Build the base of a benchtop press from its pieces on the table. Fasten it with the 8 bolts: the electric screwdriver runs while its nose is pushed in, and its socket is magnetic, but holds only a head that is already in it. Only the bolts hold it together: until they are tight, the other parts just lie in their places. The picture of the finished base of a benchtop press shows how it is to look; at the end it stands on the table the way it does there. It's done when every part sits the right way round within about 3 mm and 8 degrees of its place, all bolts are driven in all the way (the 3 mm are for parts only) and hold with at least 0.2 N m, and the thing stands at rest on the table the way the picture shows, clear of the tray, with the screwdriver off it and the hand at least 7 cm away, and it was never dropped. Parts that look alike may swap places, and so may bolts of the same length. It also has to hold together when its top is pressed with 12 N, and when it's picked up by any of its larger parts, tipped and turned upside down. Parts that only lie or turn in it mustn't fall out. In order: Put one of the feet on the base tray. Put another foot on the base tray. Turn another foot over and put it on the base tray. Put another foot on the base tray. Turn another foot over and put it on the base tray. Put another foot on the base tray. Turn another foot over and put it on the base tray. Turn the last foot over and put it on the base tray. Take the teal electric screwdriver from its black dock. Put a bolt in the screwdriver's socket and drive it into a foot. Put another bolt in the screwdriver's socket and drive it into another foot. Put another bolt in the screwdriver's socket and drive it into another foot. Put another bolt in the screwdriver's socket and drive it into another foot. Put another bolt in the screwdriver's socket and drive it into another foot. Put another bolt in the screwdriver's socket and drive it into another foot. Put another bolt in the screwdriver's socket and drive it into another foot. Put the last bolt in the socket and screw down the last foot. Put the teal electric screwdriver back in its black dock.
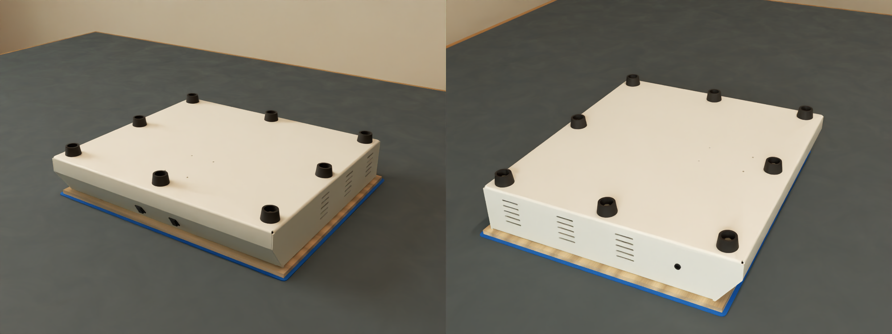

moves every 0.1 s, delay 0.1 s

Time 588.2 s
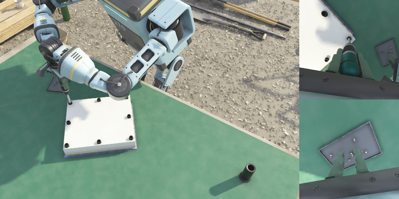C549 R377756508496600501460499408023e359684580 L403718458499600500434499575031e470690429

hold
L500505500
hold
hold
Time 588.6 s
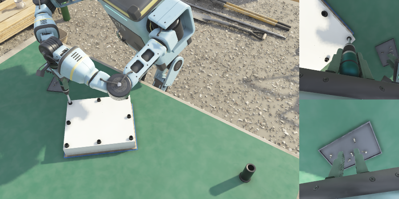C549 R377756508496600501460499408023e359684580 L403718458499600500434499575031e470690429

hold
hold
L500505500
hold
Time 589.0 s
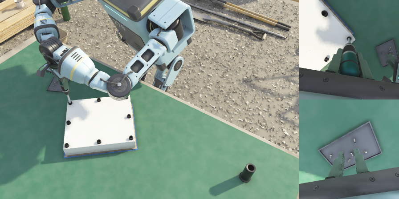C549 R377756508496600501460499408023e359684580 L403718458499600500434499575031e470690429

hold
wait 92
L500504500
R500501495501498500500 L500499500
R500501490501496500500 L500493500e499493498
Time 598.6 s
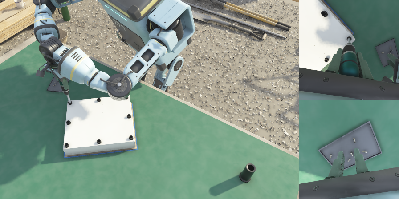C549 R377756508496600501460499408023e359684580 L403718458499600500434499575031e470690429

R499500488500495500500 L500489499e500486495
R499499489500495500500 L501483499e500479492
R500500493 L507476497500501500500e504472487
L513472495500502500500e509468483
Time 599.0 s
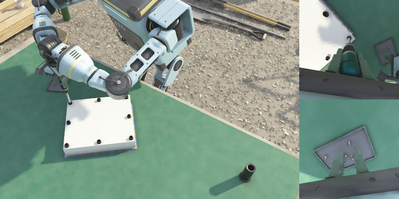C549 R377756503496600501467500406023e360684575 L404713458499600501434499575031e471682426

L521466491500506500500e517461478
L528463490500511500500e524455476
L533461488500514500500e530452476
L535464489500515500500e533453480
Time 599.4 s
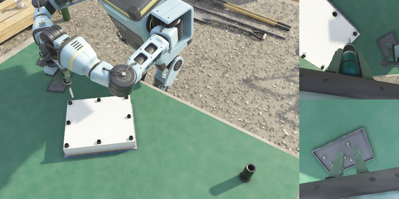C549 R377756503496600501467500406023e360684575 L413698454498600500443499582031e480664416

L533469490500514499500e533458485
L528472491500512500500e530463490
L521479493500509500500e524472493
Re499500501 L514485495500506500500
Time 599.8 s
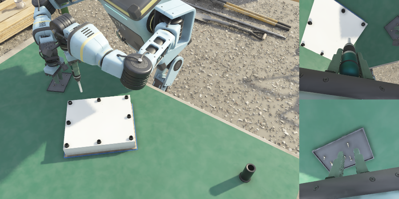C549 R377756503496600501467500406023e360684575 L426686450498600500460499591031e493648411

L508491497500504499500
hold
hold
hold
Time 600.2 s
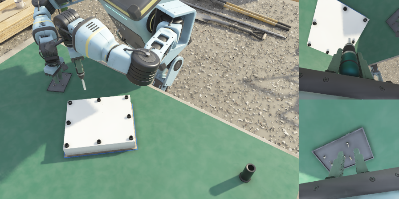C549 R377756503496600502467500406023e360684575 L429683449499600501464499593031e495647411

hold
L500499500
hold
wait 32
R500501500500500500488
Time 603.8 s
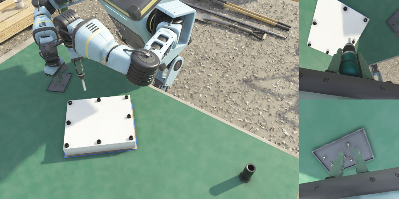C549 R377756503496600501467500406023e360684575 L429683449499600501464499593031e495646411

R500507501
R500513501500500500495
R499513500
R500510500
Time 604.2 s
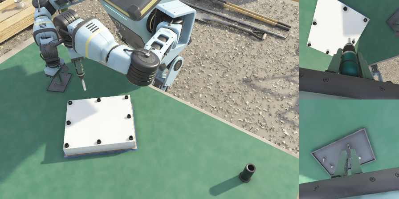C549 R377760503496600501467500406008e361686575 L429683449499600501464499593031e495646411

R500509500
R500507500
R500504500
hold
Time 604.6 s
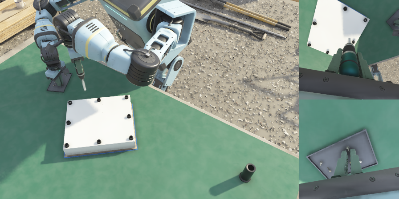C549 R377763503496600501467500406008e361687575 L429683449499600501464499593031e495646411

hold
R500500500499500500503
R500500500499500500503
hold
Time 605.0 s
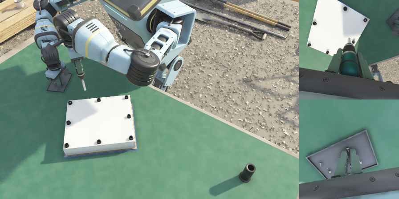C549 R377763503496600501467499406011e361687575 L429683449499600501464499593031e495646411

R502500500501500500496
R504500499
R505500498
R504500499
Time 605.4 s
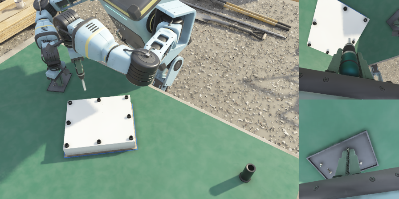C549 R378763503496600501467500406004e361687574 L429683449499600501464499593031e495646411

hold
R501500500
R500500500500500500495
hold
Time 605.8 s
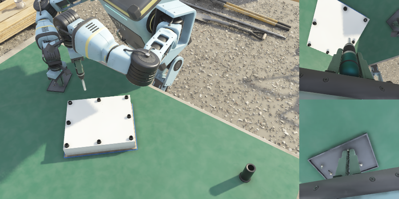C549 R379763503496600501467500406004e361688574 L429683449499600501464499593031e495646411

hold
R500500500
hold
hold
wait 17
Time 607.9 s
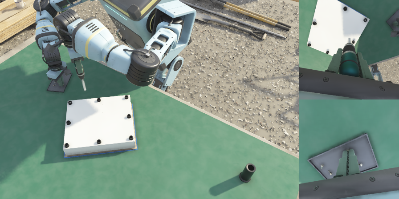C549 R379763503496600501467500406002e361688574 L429683449499600501464499593031e495646411

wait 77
R501493499 L496500504
R503484497 L491500509
R507478493497501495500 L484501516
R512477488493503489500e496493507 L478502523
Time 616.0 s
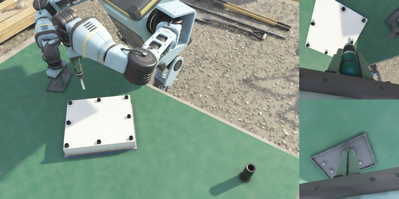C549 R380758501499600500466499406002e361686574 L426683452499600501464499593031e490646413

R515478485488506482500 L473503530
R518479483483509476500 L469504533
R519479482480510472500 L467504535e464496524
R519479483480510470500 L467506536
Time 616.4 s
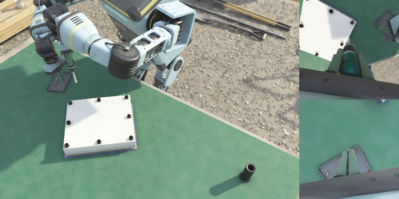C549 R388749494529593477454492411002e360687583 L413685466500600501464499593031e475646421

R519479482480510470500 L471505532
R518478482480511470500 L475505527
R516477482480511471500 L481503521
R515477483479510471500e515526518 L487501515
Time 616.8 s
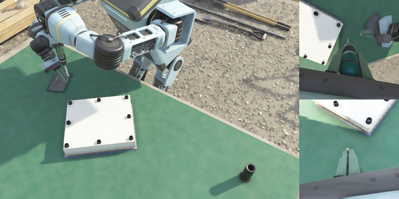C549 R394740488555567450439491421002e363693591 L403687477500600501464499593031e465646430

R513478484481510473500 L493500508
R510480486483510475500
R509484489486507480500
R507489493490505486500
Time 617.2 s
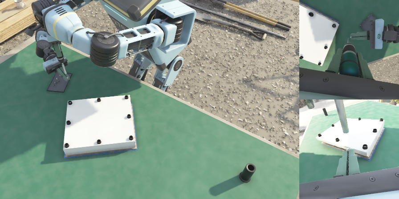C549 R400731481565525428426498433002e372708597 L400688480499600501464499593031e461646433

R504493496494503492500
hold
hold
hold
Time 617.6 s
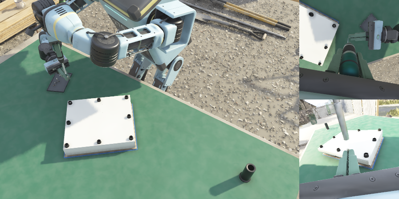C549 R401729480564516425424499435002e374711597 L400688480499600501464499593031e461646433

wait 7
L501503501
L501509502
L501513502
L501511502
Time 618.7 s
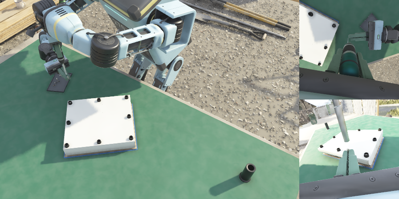C549 R401729480564516425424500435002e374711597 L400690480499600500464499593031e461648433

L501507501
R500499500
hold
hold
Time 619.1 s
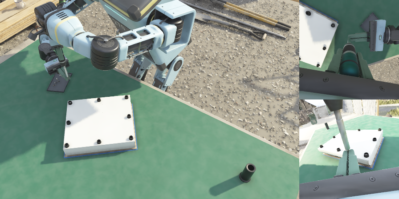C549 R401729480564516425424500435002e374711597 L401693481499600501464499593031e461649433

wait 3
L499500500
hold
L501501500
R500500500 L502501500
L503501501
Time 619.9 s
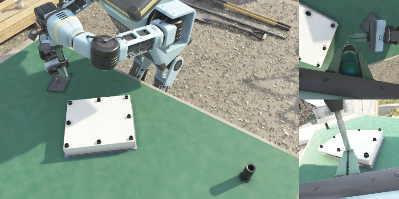C549 R401729480564517425424500435002e374711597 L401694481499600500464499593031e461649433

L501500500
hold
L499500499
L500500499
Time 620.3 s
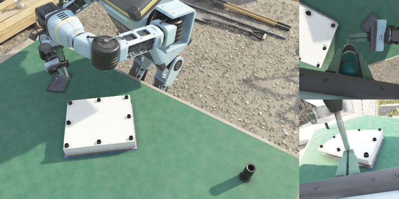C549 R401729480564516425424499435002e374711597 L401694480499600500464499593031e461649432

hold
L500500501
hold
hold
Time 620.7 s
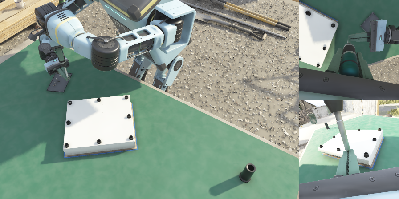C549 R401729480564517425424500435002e374711597 L401694480499600500464499593031e461649433

hold
hold
Le495529501
hold
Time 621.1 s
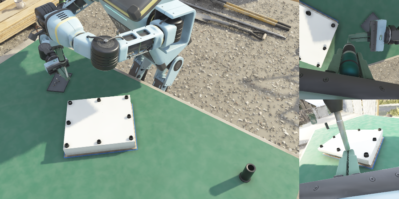C549 R401729480564516425424499435002e374711597 L401694481499600500464499593031e460654433

hold
L500500500
L500504501e502498499
L500507501
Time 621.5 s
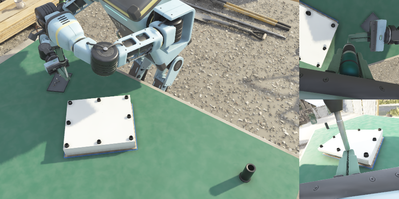C549 R401729480564517425424500435002e374711597 L401694481499600500464499593031e460656433

R500498499499500499500 L500506500e502495498
L500506500
hold
Le501498499
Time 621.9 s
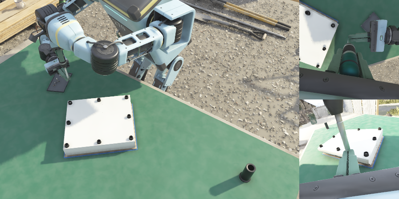C549 R401729480564517425424500435002e374711597 L401695480499600500464500593031e460655433

hold
L500502500
L500498500
L500496501
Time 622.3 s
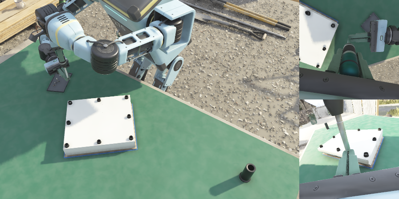C549 R401729480564516425424500435002e374711597 L401695480499600500464500593031e460654433

L500498501
hold
hold
hold
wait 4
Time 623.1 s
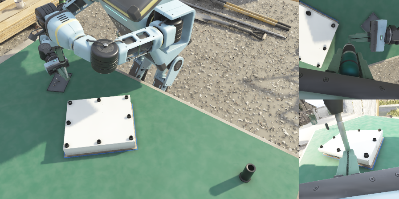C549 R401729480564516425424500435001e374711597 L401694480499600500464500593031e460653433

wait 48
R500500500500500500515
hold
hold
hold
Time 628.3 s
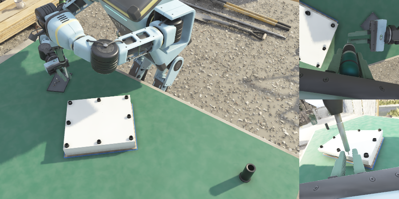C549 R401729480564516425424500435016e374711597 L401695481499600501464499593031e460654433

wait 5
R496501505 L501495496
R491502512501500500500 L502491489
R485507518505501503500 L503495478500497500500
R481512522510501508505 L504503466500494500500
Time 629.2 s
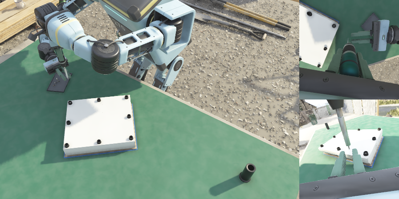C549 R398730483564517425424501435016e373709601 L401692477499600500464499593031e463653430

R479517523517501513500 L505510457500492500500
R479521523524502517503 L505513453500491500500
R478523524528503520500e481457504 L506514451500490500500e524507480
R478524525529504521500 L507514450500489500500
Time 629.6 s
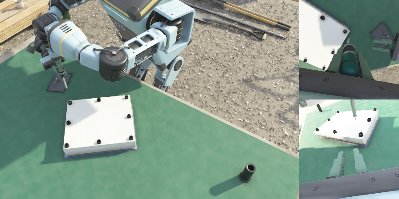C549 R390736492557544431423502437020e368699605 L403696461499600501454499589031e469656424

R478523526528504521500 L506514451500489500500
R479524526529504521503 L505516453500490500500
R477522525529504521500 L504513459499491500500
R476520525529503521500 L504512466500492500500
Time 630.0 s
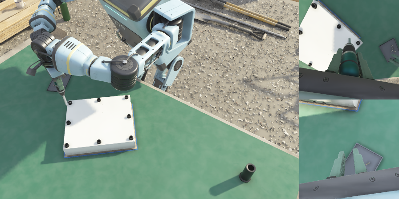C549 R381746503534583456418503443022e363687603 L405703441499600501441499581031e479659417

R478518524527503519500 L503512477500495500500e509503495
R480516523524503517500 L501512486
R484513518519502513500e496497479 L501512493499499500500
R489508512513501509504 L501512497
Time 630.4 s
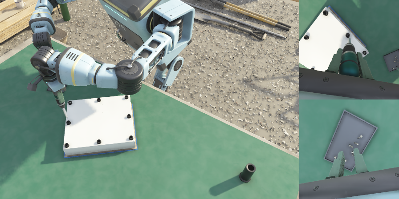C549 R371754513507599491415501448022e360684594 L407709429499600500435499576031e483662415

R495504506507501505500 L501508499
R499502503503501502497
hold
hold
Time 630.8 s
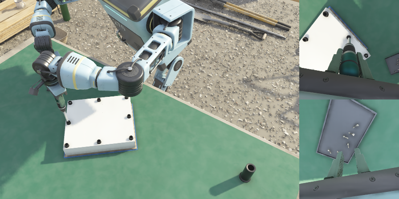C549 R368756517498600503414500449026e360684590 L407712429499600500434499575031e483664414

hold
hold
R500500500
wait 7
L500501500
L501504499
L501505499
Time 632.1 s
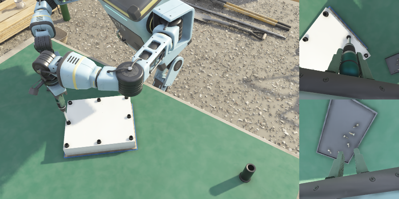C549 R368756517498600503414500449023e360684589 L407713429499600500434499575031e483664414

hold
hold
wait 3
L499500499
hold
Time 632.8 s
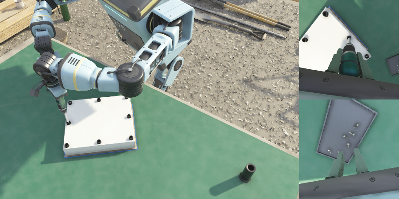C549 R368756517498600503414500449023e360684589 L407714428499600500434499575031e483664414

hold
L501500501
L501500502
L501500503
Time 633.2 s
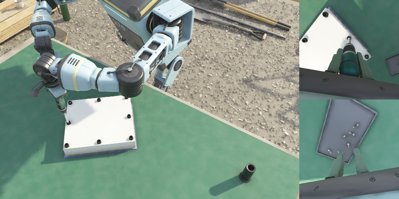C549 R368756517498600503414500449023e360684589 L407714428499600500434499575031e483665414

L501500502501500500500
L500500499
L501500498
L502499498
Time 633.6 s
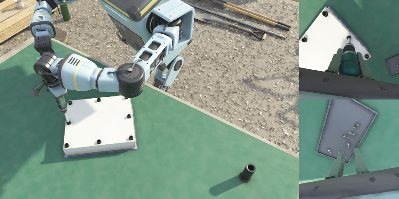C549 R368756517498600503414500449023e360684589 L407715428499600500434499575031e484665414

L501499499
L499499501
L497500501
L497500500
